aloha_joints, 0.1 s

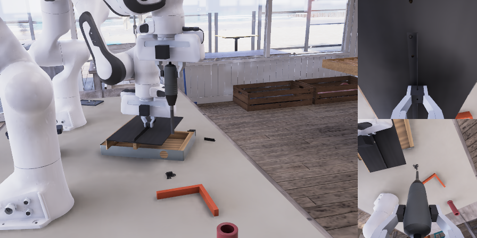R joints 17 -29 -3 149 -2 60 -36, 430 -270 322, 0 0 -100, 78 -63 0, 38. L joints 79 21 -26 132 20 32 -79, 382 -46 100, -4 1 -100, 90 -44 -4, 0. Camera 260 -1189 486, 19 93 -31, 98 -21 -4
[1.378, 0.367, -0.456, 2.303, 0.349, 0.563, -1.383, 0.00, 0.299, -0.507, -0.059, 2.601, -0.032, 1.049, -0.628, 0.47]

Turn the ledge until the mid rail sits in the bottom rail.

[1.410, 0.338, -0.496, 2.312, 0.348, 0.582, -1.205, 0.00, 0.299, -0.508, -0.058, 2.599, -0.033, 1.052, -0.627, 0.00]
